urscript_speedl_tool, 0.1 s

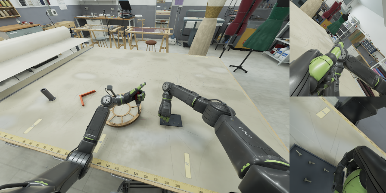R 142 581 354, -2 100 -7, -21 -7 -98, 0, tips 18 41 105, 20 53 107, 6 45 63, -10 43 56, -22 42 51. L 17 388 378, 93 3 -38, -38 4 -93, 0, tips 65 -95 79, 23 -33 65, 5 -31 66, -11 -31 67, -29 -45 76. Base. Head 0 45. Camera 1364, 0 71 70, 100 0 0

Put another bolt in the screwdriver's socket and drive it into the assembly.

speedl(in_tool([0.000, -0.001, -0.004, 0.00, 0.04, 0.05]), a=5) # right
rq_move(255) # right
set_thumb([0.000, 0.000, 0.000]) # right
set_index([0.000, 0.000, 0.000]) # right
set_middle([0.000, 0.000, 0.000]) # right
set_ring([0.000, 0.000, 0.000]) # right
set_little([0.000, 0.000, 0.000]) # right
speedl(in_tool([0.004, 0.000, -0.010, 0.00, 0.07, 0.01]), a=5) # left
rq_move(255) # left
set_thumb([0.000, 0.000, 0.000]) # left
set_index([0.000, 0.000, 0.000]) # left
set_middle([0.000, 0.000, 0.000]) # left
set_ring([0.000, 0.000, 0.000]) # left
set_little([0.000, 0.000, 0.000]) # left
set_base([0.000, 0.000, 0.00])
set_head([0.00, 0.00])
